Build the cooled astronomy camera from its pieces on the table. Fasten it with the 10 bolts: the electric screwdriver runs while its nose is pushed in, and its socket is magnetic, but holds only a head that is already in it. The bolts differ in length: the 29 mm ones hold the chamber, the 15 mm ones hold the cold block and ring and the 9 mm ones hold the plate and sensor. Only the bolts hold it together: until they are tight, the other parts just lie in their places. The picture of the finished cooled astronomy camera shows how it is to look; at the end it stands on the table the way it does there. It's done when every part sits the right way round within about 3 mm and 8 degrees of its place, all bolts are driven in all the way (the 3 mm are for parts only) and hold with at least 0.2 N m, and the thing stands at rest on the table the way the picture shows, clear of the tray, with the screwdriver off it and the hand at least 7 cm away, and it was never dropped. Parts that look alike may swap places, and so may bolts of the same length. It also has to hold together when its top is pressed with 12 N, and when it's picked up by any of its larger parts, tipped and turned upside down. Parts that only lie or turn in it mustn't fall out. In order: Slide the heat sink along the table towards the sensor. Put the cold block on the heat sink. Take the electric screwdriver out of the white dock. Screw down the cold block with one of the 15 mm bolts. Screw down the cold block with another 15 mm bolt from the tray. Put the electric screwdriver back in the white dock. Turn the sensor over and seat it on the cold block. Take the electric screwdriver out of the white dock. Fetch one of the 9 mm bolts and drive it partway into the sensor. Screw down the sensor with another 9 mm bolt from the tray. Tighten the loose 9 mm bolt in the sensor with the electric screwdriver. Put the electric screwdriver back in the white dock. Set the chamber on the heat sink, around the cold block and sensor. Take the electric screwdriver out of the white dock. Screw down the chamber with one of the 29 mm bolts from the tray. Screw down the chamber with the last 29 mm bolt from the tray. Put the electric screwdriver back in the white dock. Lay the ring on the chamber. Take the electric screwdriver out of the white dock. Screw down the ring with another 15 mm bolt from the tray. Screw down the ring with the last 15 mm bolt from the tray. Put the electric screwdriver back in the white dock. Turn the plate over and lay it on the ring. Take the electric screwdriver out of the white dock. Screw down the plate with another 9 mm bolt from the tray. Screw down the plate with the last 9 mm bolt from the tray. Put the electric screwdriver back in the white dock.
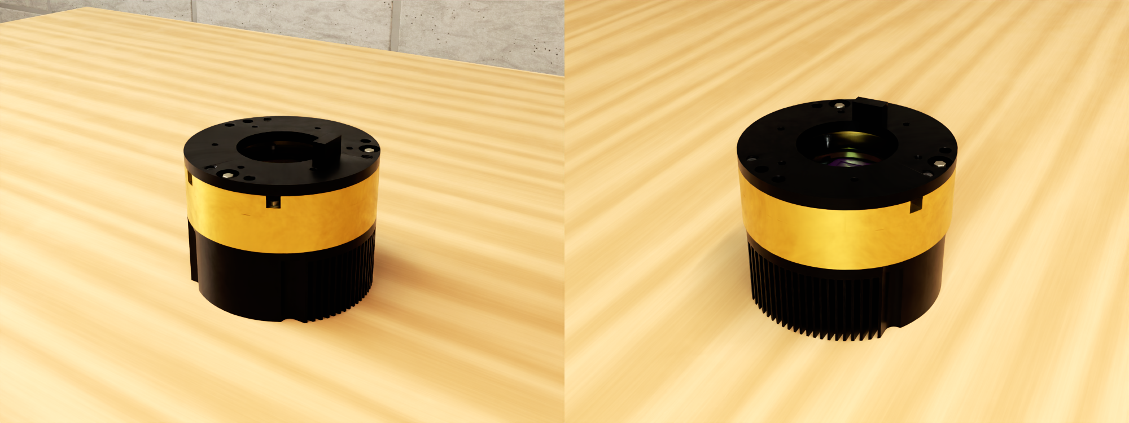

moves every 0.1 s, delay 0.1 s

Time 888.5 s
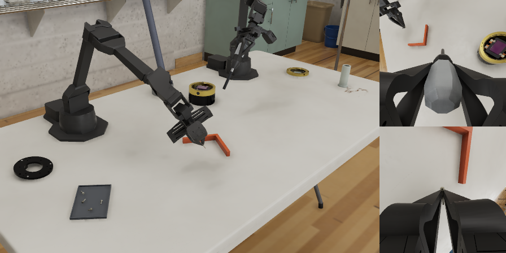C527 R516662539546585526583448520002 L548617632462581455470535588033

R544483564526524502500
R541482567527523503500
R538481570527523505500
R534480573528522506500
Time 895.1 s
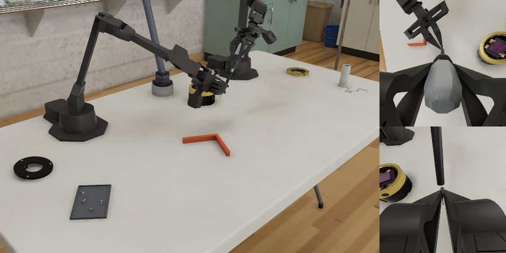C527 R535649616553563557570506428002 L548618632462581455470535589033

hold
R501478501
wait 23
R501481501
R502485502
R502486502
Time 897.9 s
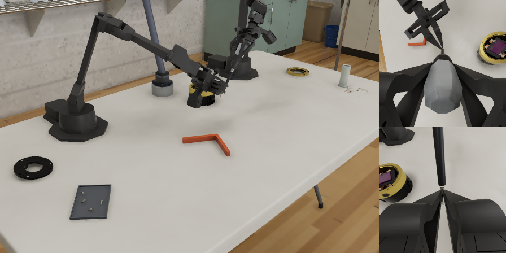C527 R535649617553563557570506428002 L548618632462581455470535589033

hold
hold
hold
hold
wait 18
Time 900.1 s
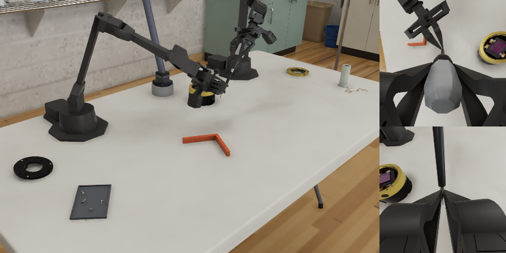C527 R535649617554562557570505428002 L548618632462581455470535589033

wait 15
R501487501
R503489502
R505491502
R505492502
hold
hold
hold
hold
hold
hold
hold
hold
hold
R504493501
hold
hold
hold
hold
hold
hold
hold
hold
hold
R504492501
R503486502
R503479503
R503477503
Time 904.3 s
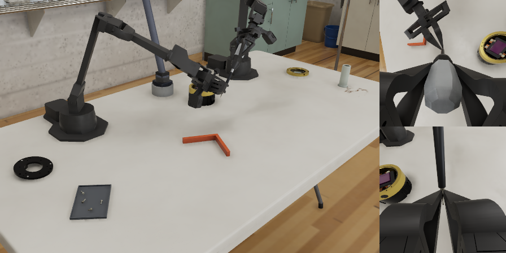C527 R535649617555562557569505428002 L548618632462581455470535589033

R503477503500500497500 L499488499497499501500
L499488499501490507500
L498488499507479513500
L498488500511470518500
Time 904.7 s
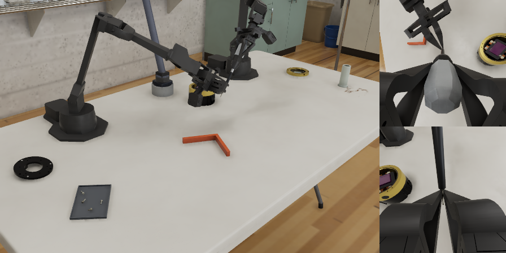C527 R535648617554563556569506428002 L548618632462581455464532588033

L498488500513466520500
L498488500514465521500
L498488500514465521500
L499488500514465521500
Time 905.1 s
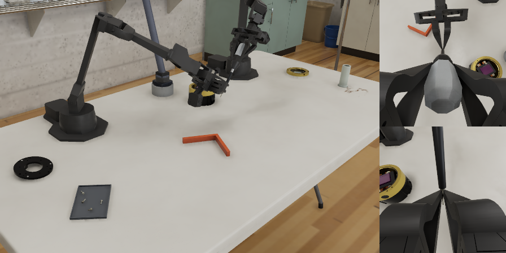C527 R535648617554563556569505428002 L548618632462581455429506570033

L499488499514465521500
L499489499514465521500
L499489499513466520500
L499489499509475515500
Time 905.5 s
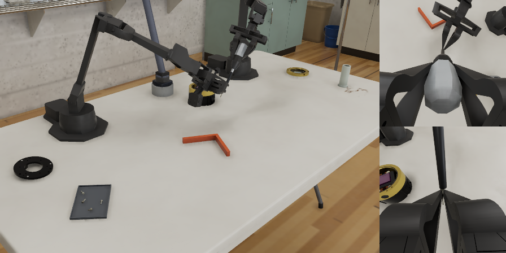C527 R535648617554563556569505428002 L548618632462581455409477536033

hold
hold
L498489499498498502500
hold
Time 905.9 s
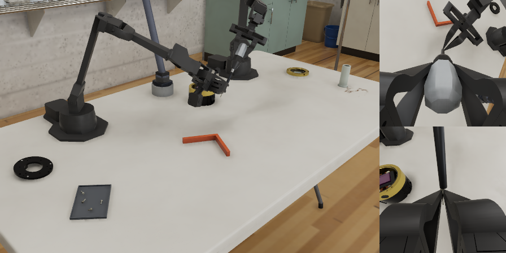C527 R535648617554563556569505428002 L548618632462581455408466518033

hold
hold
hold
hold
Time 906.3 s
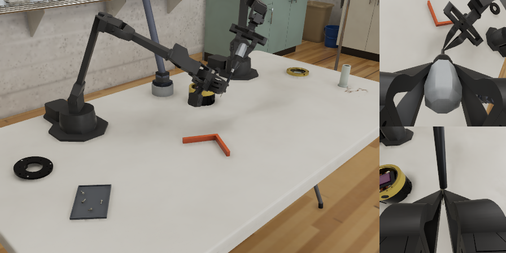C527 R535648617554563556569505428002 L548618632462581455408466518033

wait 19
R504481502
R505487500
R505489499 L498489499494505497500
R505490499 L498490499489516491500
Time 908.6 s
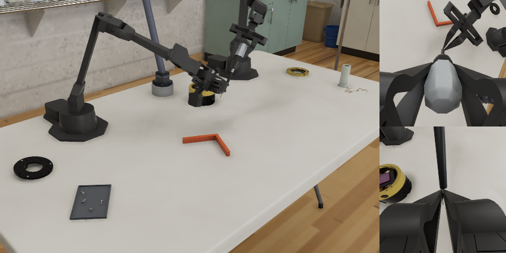C527 R535648617554563556570504428002 L548618632462581455408466518033

L498489499484527485500
L498489500481533482500
L497489500480535481500
L498489500480535481500
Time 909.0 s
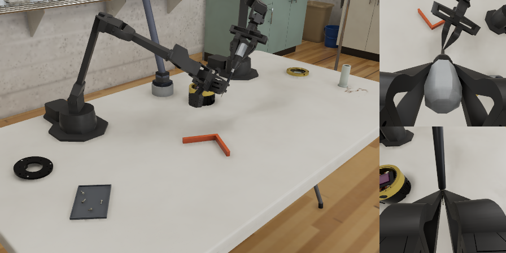C527 R536648617555562556569504428002 L548618632462581455413486547033

L497489499481535481500
L497489499481535481500
L497490499481535481500
R503491500 L497490498480536480500
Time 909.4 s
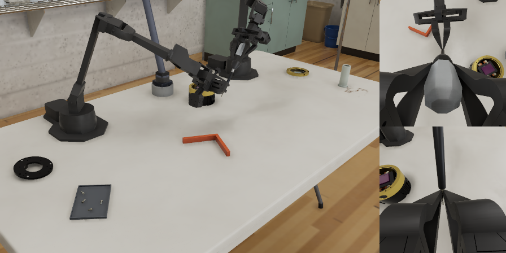C527 R536648617555562556570504428002 L549618632462581454438515577033

L497490498483530484500
hold
hold
L497490498496503500500
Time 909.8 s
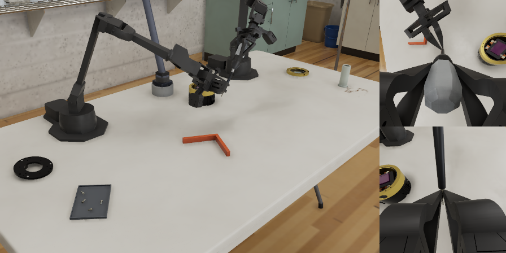C527 R536648617555562556570504428002 L549618632462581454468535588033

hold
hold
hold
hold
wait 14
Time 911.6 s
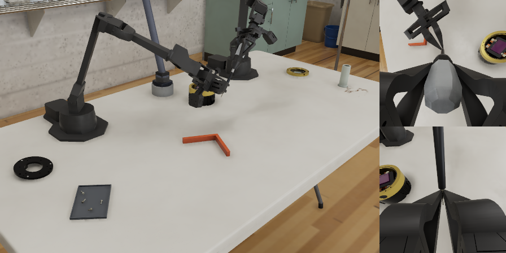C527 R536648617555562556570504428002 L549618632462580454470536588033

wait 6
R503489501
R503486503
R503484504 L496490499500494504500
L497490499505483510500
L497490499510473516500
L497490499513468519500
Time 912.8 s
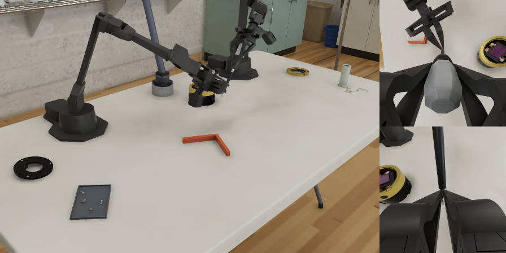C527 R536648617554563556569505428002 L549618632462581454459529586033

L498490500514466521500
L498489500514465521500
L498489500514465521500
L497489500514465521500
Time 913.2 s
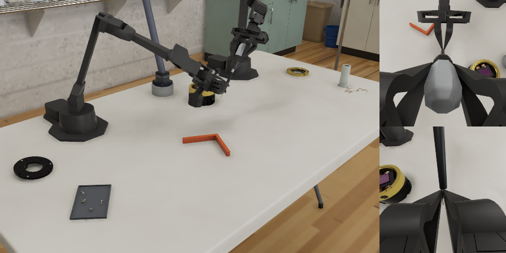C527 R536648617554563556569505428002 L549618632462581454425502566033

L498490500514465521500
L498490500514465521500
L498490500511471517500
L498490500506482511500
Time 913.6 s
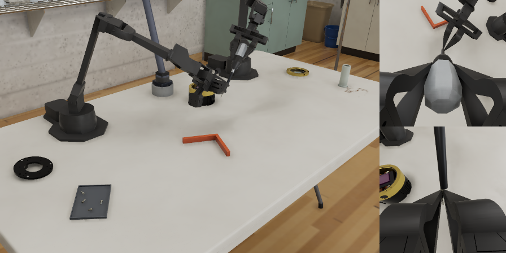C527 R536648617554563556569505428002 L549618632462581454408473529033

hold
hold
hold
hold
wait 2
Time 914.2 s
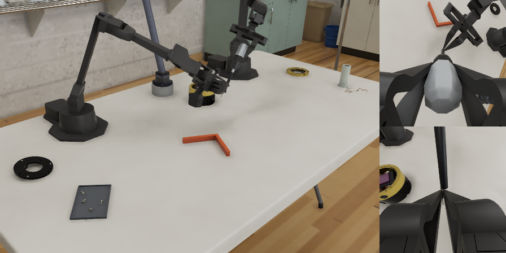C527 R536648617554563556569505428002 L549618632462581454407467518033

hold
hold
hold
R504482504
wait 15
R503487501
R502495497
R501499495
hold
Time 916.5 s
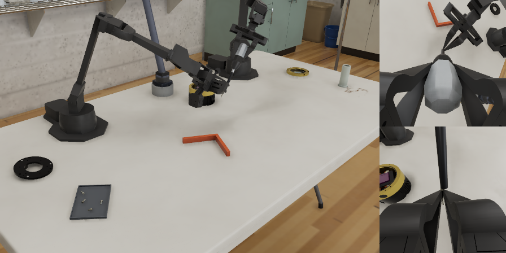C527 R536648617554562556570504429002 L549618632462581454407467518033

hold
hold
hold
hold
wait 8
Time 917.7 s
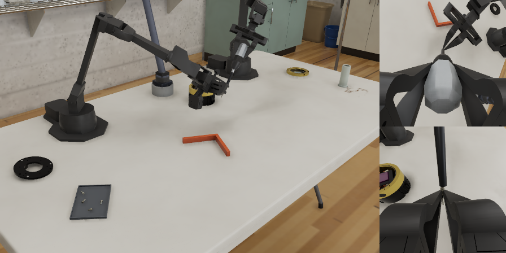C527 R536649616555561557570504428002 L549618632462581455407467518033

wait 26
R502495498
R503493498
R504492498
hold
hold
hold
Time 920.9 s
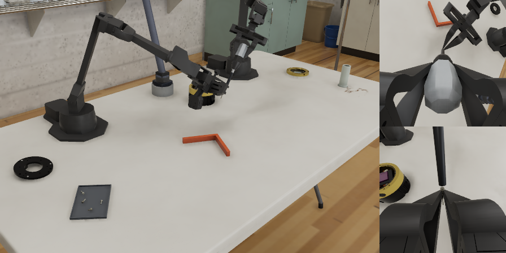C527 R536649616555562556569504428002 L549618632462581455407467518033

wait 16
R503491499
R504485502
R504480504
R504479505
